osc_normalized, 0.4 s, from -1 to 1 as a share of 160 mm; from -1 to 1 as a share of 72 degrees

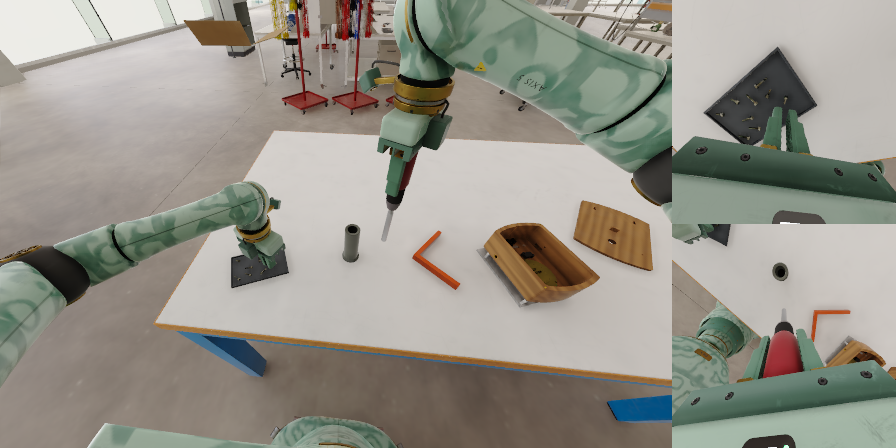R 493 -68 1065, 0 0 -100, 87 -49 0, 35. L 478 213 798, 0 0 -100, -46 -89 0, 8. Base. Head 6 48. Camera 176 8 1298, 67 6 -74, 10 -100 0

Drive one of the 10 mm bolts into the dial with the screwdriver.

[0.000, 0.000, 0.000, 0.000, 0.000, 0.000, 0.55, 0.005, 0.008, -0.036, 0.000, 0.001, -0.073, 0.84, 0.000, 0.000, 0.000, 0.000, 0.000]
